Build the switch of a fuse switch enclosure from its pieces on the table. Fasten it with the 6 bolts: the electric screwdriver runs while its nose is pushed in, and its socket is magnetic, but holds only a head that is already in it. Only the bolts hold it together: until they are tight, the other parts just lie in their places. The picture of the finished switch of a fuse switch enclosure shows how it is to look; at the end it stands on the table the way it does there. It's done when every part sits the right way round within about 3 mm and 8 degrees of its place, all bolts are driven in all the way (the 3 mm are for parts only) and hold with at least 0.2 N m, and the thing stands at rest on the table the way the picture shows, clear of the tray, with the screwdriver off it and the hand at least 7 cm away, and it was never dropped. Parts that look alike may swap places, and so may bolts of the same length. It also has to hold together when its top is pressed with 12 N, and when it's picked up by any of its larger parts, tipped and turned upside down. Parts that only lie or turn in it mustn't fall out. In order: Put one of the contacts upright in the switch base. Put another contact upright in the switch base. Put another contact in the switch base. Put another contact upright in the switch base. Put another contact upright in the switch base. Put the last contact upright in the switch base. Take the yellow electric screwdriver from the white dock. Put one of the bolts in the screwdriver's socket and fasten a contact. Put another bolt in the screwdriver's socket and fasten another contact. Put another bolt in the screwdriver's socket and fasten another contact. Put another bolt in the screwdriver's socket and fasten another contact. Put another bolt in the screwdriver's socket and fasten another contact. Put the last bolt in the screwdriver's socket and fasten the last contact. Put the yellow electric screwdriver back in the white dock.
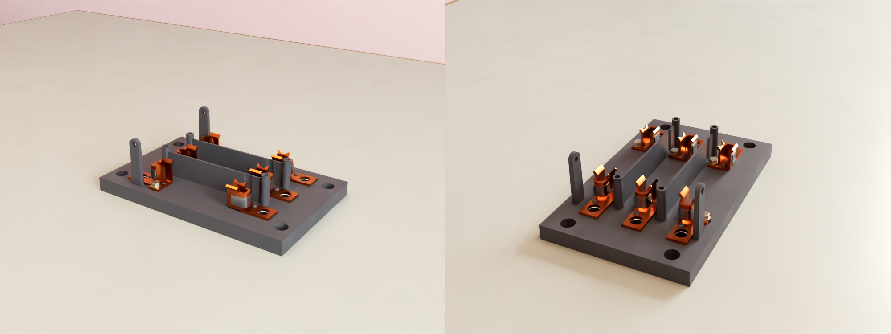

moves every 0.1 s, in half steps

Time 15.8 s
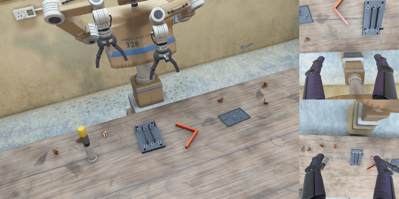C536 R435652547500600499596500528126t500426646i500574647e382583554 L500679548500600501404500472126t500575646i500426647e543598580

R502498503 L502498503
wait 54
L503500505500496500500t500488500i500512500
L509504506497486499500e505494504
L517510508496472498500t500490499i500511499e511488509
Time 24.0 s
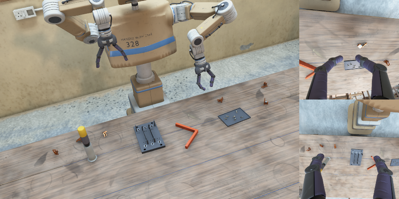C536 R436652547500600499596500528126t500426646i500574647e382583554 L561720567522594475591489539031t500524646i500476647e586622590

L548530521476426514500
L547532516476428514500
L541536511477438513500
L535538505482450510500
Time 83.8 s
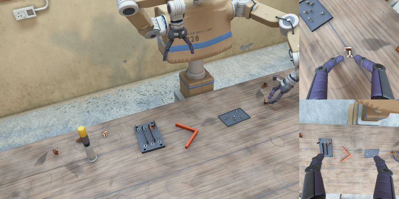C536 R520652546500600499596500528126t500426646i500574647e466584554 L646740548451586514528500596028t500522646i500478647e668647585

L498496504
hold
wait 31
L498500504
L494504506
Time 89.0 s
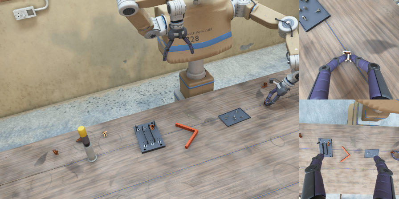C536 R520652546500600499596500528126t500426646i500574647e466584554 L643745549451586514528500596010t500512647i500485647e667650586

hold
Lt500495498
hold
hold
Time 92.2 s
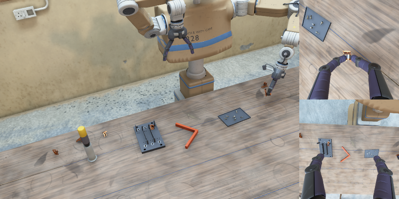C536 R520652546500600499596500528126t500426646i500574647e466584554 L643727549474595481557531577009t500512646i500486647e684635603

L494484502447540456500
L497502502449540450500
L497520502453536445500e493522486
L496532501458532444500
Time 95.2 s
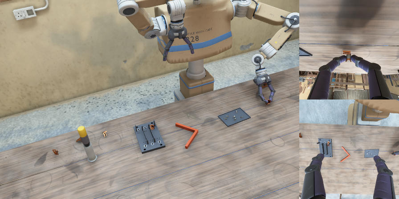C536 R520652546500600499596500528126t500426646i500574647e466584554 L643741548515576437595507530009t500512646i500487647e683655607

L498506501
L499510503
L499514506499502498500
L497512507
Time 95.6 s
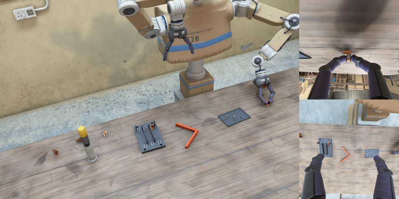C536 R520652546500600499596500528126t500426646i500574647e466584554 L643744548515576437595506529009t500512646i500487647e683656606

L499506506e500514507
L499502506
Le501512509
hold
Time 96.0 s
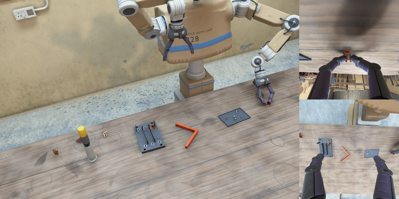C536 R520652546500600499596500528126t500426646i500574647e466584555 L643744549515576437595506529009t500512646i500487647e683658608

hold
L498498501
hold
Lt500497499i500504499
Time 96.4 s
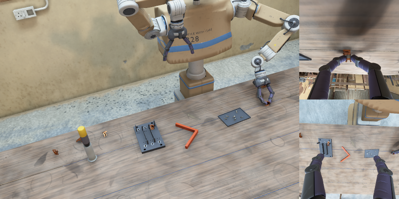C536 R520652546500600499596500528126t500426646i500574647e466584555 L643744549515576437595506529009t500512646i500487647e683658608

Lt500499500i500501500
Lt500502500i500498500
Lt500504500i500496500
Lt500510500i500491500
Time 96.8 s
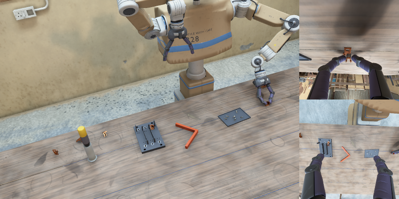C536 R520652546500600499596500528126t500426646i500574647e466584555 L643745548515576437595506529015t500515646i500484647e683658608

Lt500511500i500491500
Lt500507500
hold
Li500499500
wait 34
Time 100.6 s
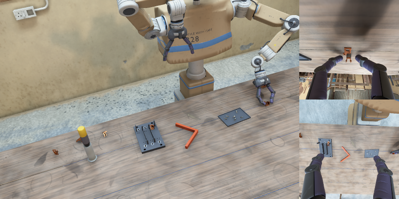C536 R520652546500600499596500528126t500426646i500574647e466584555 L643745548515576437595506529032t500524646i500476647e683658608

L499492503
L499484503
L499472506
L497464507502502499500
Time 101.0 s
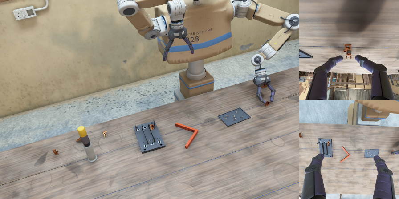C536 R520652546500600499596500528126t500426646i500574647e466584555 L643741549514576437596506529032t500524646i500476647e684657609

L496460505506508494500
L497460502512516489500
L498468501521530481500
L502478499529544475500
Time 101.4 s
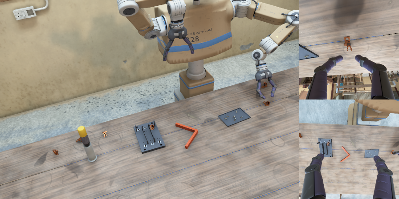C536 R520652546500600499596501528126t500426646i500574647e466584555 L642734549512581442599495513032t500524646i500476647e684652606

L505488497534552472500
L502492496536556471500e477454455
L501492494537560473500
L500492493538564477500
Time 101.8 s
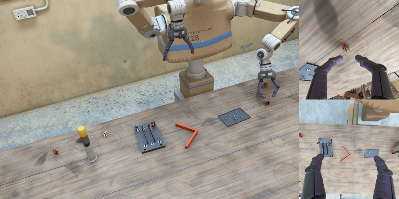C536 R520652546500600499596501528126t500426646i500574647e466583554 L643733548508591460593478470032t500524646i500476647e681643599

L499494496537566480500
L499492496535566484500
L499494496534566489500
L499494496533570492500
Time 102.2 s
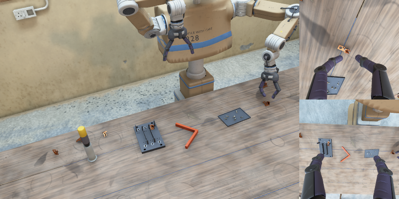C536 R520652546500600499596500528126t500426646i500574647e466584554 L643733548504598478569482430032t500524646i500476647e676638592

L499498496531566496500
L499504496526560499500e464488464
Re503504501 L499512498520546501500
L499516498513530501500
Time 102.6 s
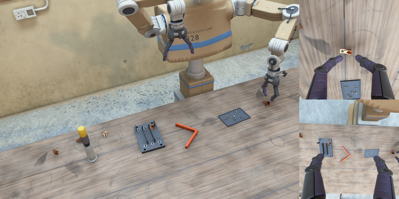C536 R520653546500600499596500528126t500426646i500574647e466583554 L643735547499600498531498405032t500524646i500476647e670636586

L499518503507514500500
L500510500
L499510503499502498500e493502493
Re503500498
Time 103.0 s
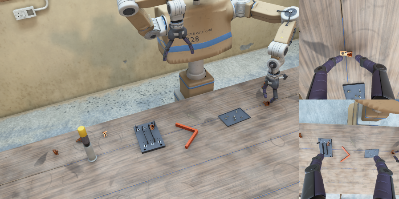C536 R520652546500600499596500528126t500426646i500574647e466584555 L643738547500600500527500404032t500524646i500476647e668638584

hold
hold
hold
hold
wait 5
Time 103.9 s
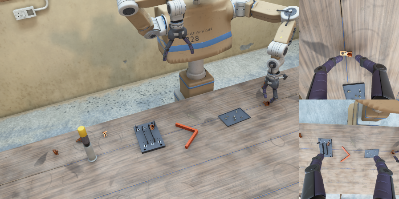C536 R520652546500600499596500528126t500426646i500574647e466584555 L643738547500600499527499404032t500524646i500476647e668637584

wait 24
L499502503
L499508503501502502500
L499518503501504502500
L498526504500506500500
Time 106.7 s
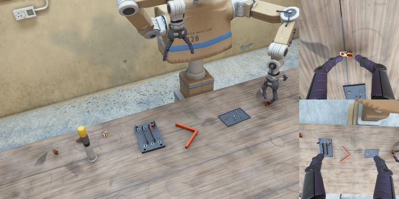C536 R520652546500600499596500528126t500426646i500574647e466584555 L643740547499600500525500403032t500524646i500476647e668638584

L498526504500506500500
L498518504
L499508503498502501500
L499502503
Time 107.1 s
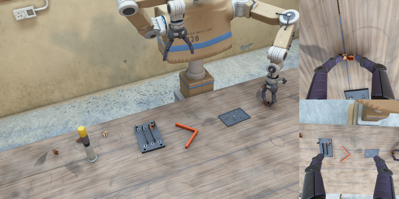C536 R520652546500600499596500528126t500426646i500574647e466584555 L642744547499600500523500403032t500524646i500476647e667641584

hold
Lt500498500i500503500
Lt500495500i500506500
hold
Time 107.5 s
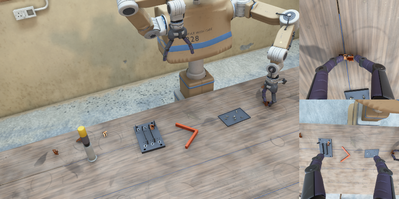C536 R520652546500600499596500528126t500426646i500574647e466584555 L642744547499600500522500403027t500522646i500478647e667641584

Lt500495500i500506500
Lt500495500i500505499
Lt500497499i500505498
Lt500497499i500506498
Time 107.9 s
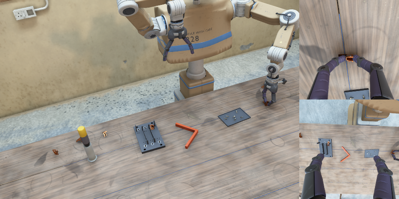C536 R520652546500600499596500528126t500426646i500574647e466584555 L642744547499600500522500403016t500517646i500484646e667641584

Lt500497499
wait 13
L499494503i500504499
L499488503
L498476501
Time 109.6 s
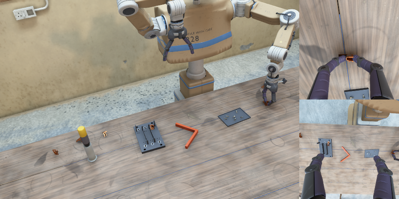C536 R520652546500600499596500528126t500426646i500574647e466584555 L642744547499600499522500403015t500516646i500485646e667641584

L497466502
L486458505
L470458506
L445460508500498500500
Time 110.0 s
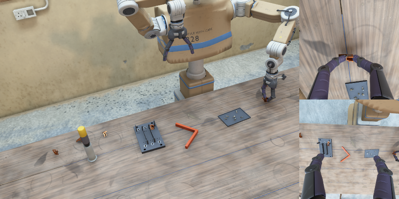C536 R520652546500600499596500528126t500426646i500574647e466584555 L639736548499600499522500403015t500516646i500485646e668636584

L422462509502496499500
L409466511501496497500
L405470513499496498500
L405474516500496500500
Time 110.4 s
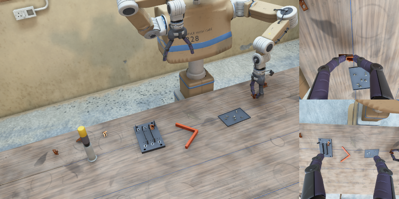C536 R520652546500600499596500528126t500426646i500574647e466584555 L622730550500600499525499403015t500516646i500485646e659634578

L408476514500496500500
L411478512500496500500
L417480513500496500500e432478474
L433484511
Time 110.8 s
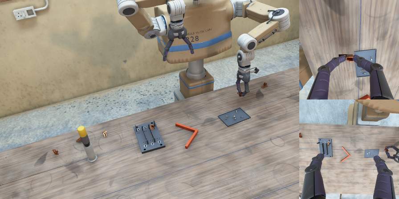C536 R520652546500600499596500528126t500426646i500574647e466584555 L603726552500600498528498404015t500516646i500485646e646632572

L460488508
L482492505
hold
hold
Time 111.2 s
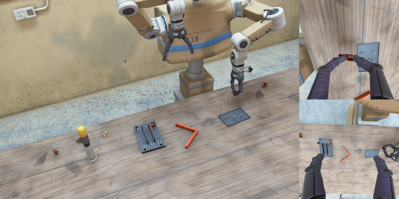C536 R520652546500600499596500528126t500426646i500574647e466584555 L598724553500600499528499404015t500516646i500485646e641630571

hold
hold
hold
B500496500
B500489500
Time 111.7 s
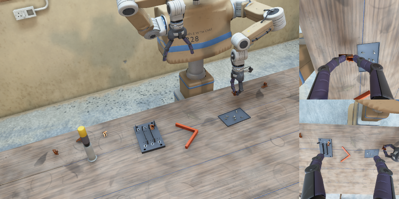C536 R520652546500600499596500528126t500426646i500574647e466584555 L598724553500600499528499404015t500516646i500485646e641630570

B500481500
L496496501 B500472500
B500464500
B500458499
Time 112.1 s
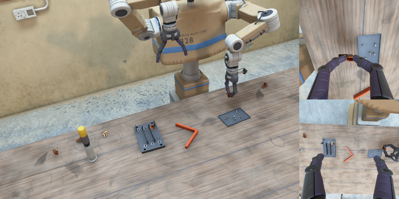C536 R509652543500600499596501528126t500426646i500574647e456584552 L587724550500600499528499404015t500516646i500485646e631630567

B500450499
B500444499
B500440500
B500434500
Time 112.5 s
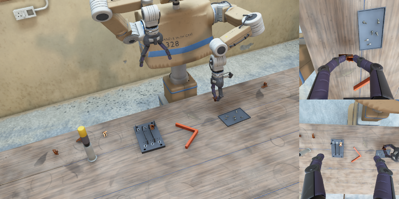C536 R488652537500600499596501528126t500426646i500574647e434584546 L566724543500600499528499404015t500516646i500485646e609630561

B500431499
B500429499
B500426499
B500426499
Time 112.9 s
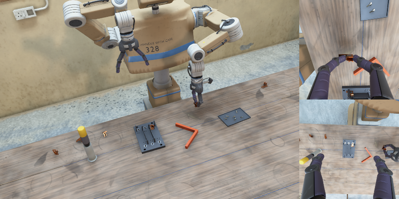C536 R463652530500600499596500527126t500426646i500574647e406584538 L541724536500600499528499404015t500516646i500485646e581630553

B500424499
B500425499
B500428499
B500433499
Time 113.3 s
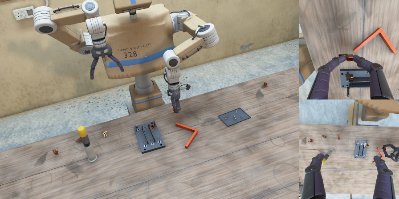C536 R429653520500600499596500527126t500426646i500574647e376584529 L507724526500600499528499404015t500516646i500485646e551630544

B500436500
B500440500
B500447499
B500451499
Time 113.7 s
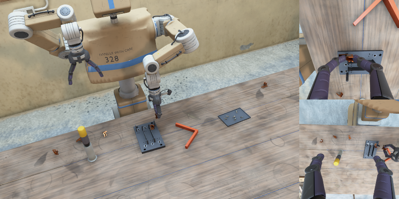C536 R405652513500600499596500527126t500426646i500574647e352584523 L483724520500600499527499404015t500516646i500485646e528630537

B500459500
B500467500
B500474500
B500483500
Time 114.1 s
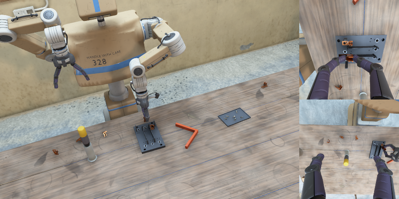C536 R392652510500600499596500527126t500426646i500574647e338584519 L470724516500600499527499404015t500516646i500485646e514630533

B500491500
hold
hold
hold
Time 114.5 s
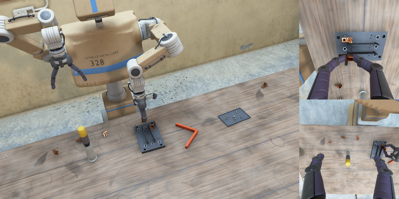C536 R389652509500600499596500527126t500426646i500574647e336584518 L467724515500600499527499404015t500516646i500485646e511630533

hold
hold
hold
hold
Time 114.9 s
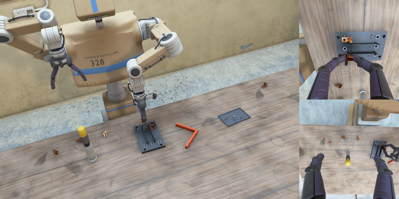C536 R389652509500600499596500527126t500426646i500574647e336584518 L467724515500600499527499404015t500516646i500485646e511630532

hold
hold
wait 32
L501504502
L504512502500498500500
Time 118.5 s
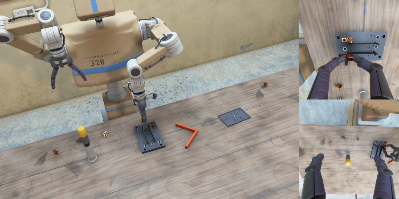C536 R389652509500600499596500527126t500426646i500574647e336584518 L467725515500600499527499404015t500516646i500485646e511630532

L506524501
L506532501
L503530501497498499500
L503522501
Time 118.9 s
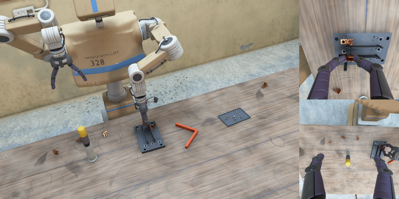C536 R389652509500600499596500527126t500426646i500574647e336584518 L468731515500600499529499404015t500516646i500485646e511635532

L503512501
hold
hold
hold
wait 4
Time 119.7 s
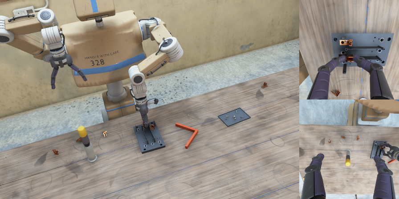C536 R389652509500600499596500527126t500426646i500574647e336584518 L468733514500600498529498404015t500516646i500485646e511636532

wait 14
L499502503t500497499
L499510503
L499518503501500502500
L501522502
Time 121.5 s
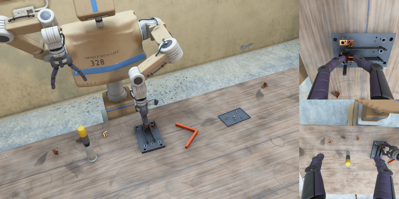C536 R389652509500600499596500527126t500426646i500574647e336584518 L468735515500600499529499404015t500516646i500485646e510638532

L501524502
L499522503
L499516503500500500500
L499508503
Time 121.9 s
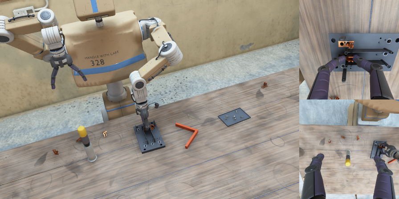C536 R389652509500600499596500527126t500426646i500574647e336584518 L468740515500600499529499404015t500516646i500485646e510641532

hold
hold
L501498502
hold
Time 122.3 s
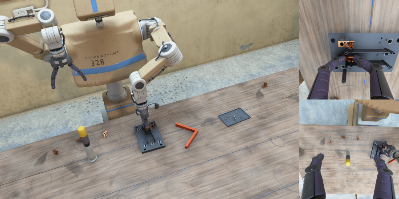C536 R389652509500600499596500527126t500426646i500574647e336584518 L468740514500600499529499404015t500516646i500485646e510642532

hold
hold
hold
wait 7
L501498502502500499500
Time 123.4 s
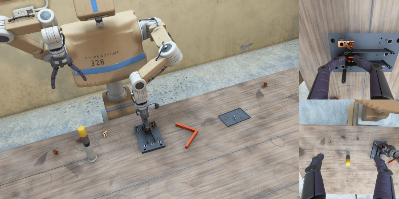C536 R389652509500600499596500527126t500426646i500574647e336584518 L468740514500600499529499404015t500516646i500485646e510642532

hold
L501498502502502499500
hold
hold
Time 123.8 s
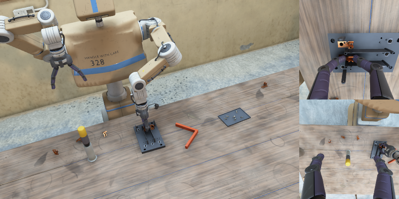C536 R389652509500600499596500527126t500426646i500574647e336584518 L468740514501600500528500404015t500516646i500485646e509642532

hold
hold
L499498503
L499500503
L501502502
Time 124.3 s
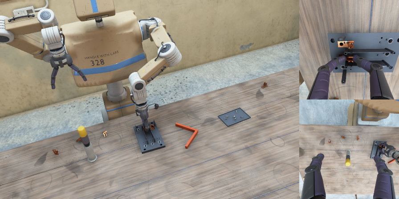C536 R389652509500600499596500527126t500426646i500574647e336584518 L468741514501600500528500404015t500516646i500485646e509642532

L500502500
hold
hold
L501498502
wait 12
L499500503
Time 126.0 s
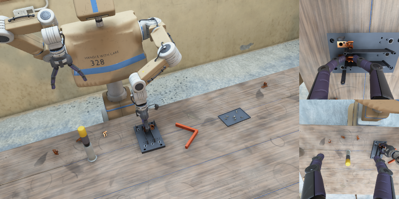C536 R389652509500600499596500527126t500426646i500574647e336584518 L468741514501600500528500404015t500516646i500485646e508642532

L499500503501500497500
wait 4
Lt500498499i500502499
Lt500499500i500501500
Lt500502500i500499500
Lt500504500i500497500
